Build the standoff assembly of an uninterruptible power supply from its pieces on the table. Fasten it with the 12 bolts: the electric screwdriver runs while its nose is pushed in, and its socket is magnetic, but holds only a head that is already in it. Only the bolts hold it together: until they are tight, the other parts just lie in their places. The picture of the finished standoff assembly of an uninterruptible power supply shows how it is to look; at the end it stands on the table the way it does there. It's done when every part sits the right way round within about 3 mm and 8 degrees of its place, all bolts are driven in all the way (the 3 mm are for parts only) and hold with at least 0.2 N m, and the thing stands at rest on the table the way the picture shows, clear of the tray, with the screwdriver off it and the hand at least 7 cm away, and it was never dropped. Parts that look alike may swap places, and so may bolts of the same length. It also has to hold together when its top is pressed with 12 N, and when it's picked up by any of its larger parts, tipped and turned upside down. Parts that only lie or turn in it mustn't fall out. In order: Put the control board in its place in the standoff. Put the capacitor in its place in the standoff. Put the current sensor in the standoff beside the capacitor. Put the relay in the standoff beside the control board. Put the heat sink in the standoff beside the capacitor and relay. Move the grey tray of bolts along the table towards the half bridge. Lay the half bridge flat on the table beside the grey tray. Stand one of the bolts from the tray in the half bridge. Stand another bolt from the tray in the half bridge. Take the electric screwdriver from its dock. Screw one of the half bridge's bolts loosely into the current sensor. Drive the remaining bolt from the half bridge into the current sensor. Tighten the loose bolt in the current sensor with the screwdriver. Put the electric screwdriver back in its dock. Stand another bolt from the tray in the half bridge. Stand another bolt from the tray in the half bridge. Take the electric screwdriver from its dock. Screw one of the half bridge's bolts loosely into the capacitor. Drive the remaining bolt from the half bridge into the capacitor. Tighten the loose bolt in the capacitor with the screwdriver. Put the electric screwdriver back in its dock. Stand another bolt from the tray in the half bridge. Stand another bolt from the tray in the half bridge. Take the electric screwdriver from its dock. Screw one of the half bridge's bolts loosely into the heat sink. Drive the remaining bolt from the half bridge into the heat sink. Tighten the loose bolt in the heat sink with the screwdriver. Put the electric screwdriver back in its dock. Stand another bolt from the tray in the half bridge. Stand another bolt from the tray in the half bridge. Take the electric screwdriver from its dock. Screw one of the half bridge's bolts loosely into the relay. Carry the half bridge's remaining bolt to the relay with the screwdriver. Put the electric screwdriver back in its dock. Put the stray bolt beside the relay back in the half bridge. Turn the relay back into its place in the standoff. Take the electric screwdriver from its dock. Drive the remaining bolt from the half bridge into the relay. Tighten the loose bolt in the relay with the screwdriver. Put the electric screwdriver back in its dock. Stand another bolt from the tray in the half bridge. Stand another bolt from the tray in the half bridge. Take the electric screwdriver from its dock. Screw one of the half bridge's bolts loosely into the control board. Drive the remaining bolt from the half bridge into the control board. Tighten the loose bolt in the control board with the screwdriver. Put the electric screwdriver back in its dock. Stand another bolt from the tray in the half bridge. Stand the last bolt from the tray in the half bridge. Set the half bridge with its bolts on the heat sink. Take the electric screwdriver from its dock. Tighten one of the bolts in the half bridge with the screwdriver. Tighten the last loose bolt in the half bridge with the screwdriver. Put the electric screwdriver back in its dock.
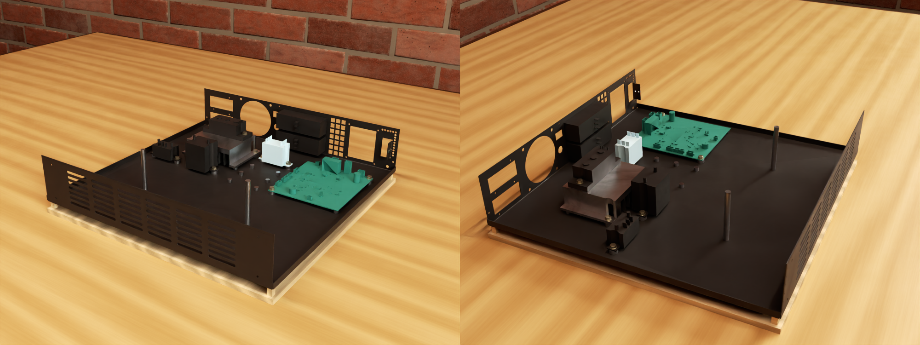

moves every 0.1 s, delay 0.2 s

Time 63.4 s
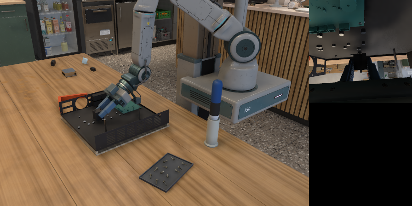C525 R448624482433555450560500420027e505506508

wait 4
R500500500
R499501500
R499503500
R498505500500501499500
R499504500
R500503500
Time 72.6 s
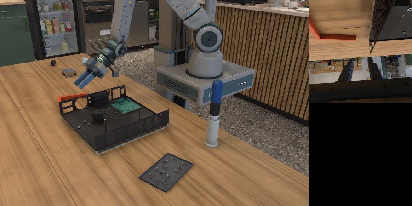C525 R422608518433556451559500419033e491493543

R497499521500505500500 B492500455
R497500521500505500500 B491500447
R498500520500504500500 B490501439
R499500518500504500500 B489501432
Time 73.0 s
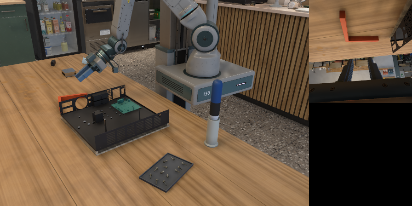C525 R417608541426556462545500411033e489493552

R500499516500504500500 B487501426
R501500515500503500500 B486501422
R501500513500503500500 B486501417
R502500511 B485501414
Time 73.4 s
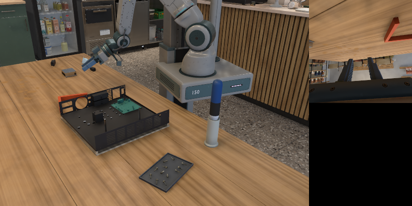C525 R416608577419556482522500402033e489493569

R502500508500502500500 B485501412
R502500506 B485501412
B485501413
B485501415
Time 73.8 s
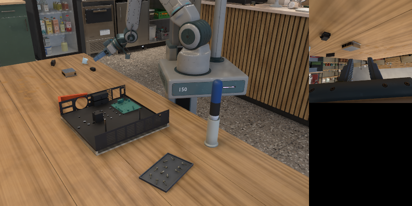C525 R425608618417556504495500400033e492493589

R500500499 B486501418
R498500496 B487501421
R496500493500499500500 B488501427
R494500492500498500500 B489501434
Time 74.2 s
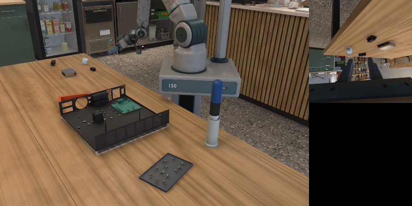C525 R441608650421556524471500404033e500493606

R492500491500497500500 B490501442
R489499489500496500500e499500499 B491501450
R488499487500496500500 B493501459
R487500487500496500500 B494501469
